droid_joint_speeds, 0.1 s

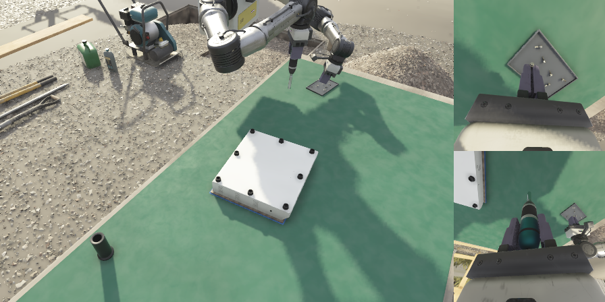R joints 92 60 -76 127 100 -102 -142, 399 -259 314, 0 0 -100, -50 87 0, 31. L joints 60 19 -74 86 78 -94 79, 488 29 61, -26 -11 -96, -26 96 -4, 2. Torso joints 301. Base. Camera 667 -1350 878, -32 63 -70, 89 45 -1

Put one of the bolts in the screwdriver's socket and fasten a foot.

[0.00, 0.00, 0.00, 0.00, 0.00, 0.00, 0.00, 1.00, -0.13, 0.08, 0.23, -0.01, 0.23, 0.06, 0.45, 1.00, 0.000, 0.000, 0.000, 0.00]
